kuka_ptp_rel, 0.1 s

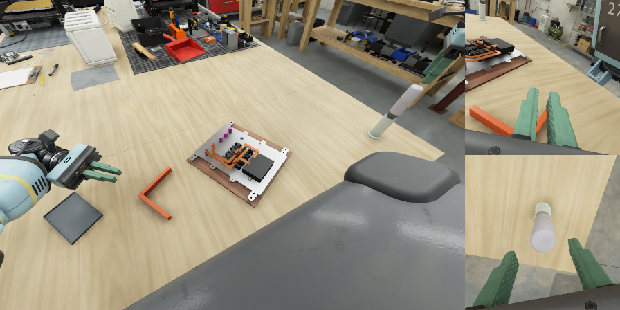R joints 128 74 -68 29 -116 107 -73, 361 -803 261, 0 0 -100, 42 -91 0, 60. L joints 97 15 -71 25 -39 115 -110, 548 131 131, -61 -77 -18, -79 62 1, 12. Torso joints 391. Base. Head -28 52. Camera 186 -35 527, 54 -29 -79, -47 -88 0

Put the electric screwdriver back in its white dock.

END
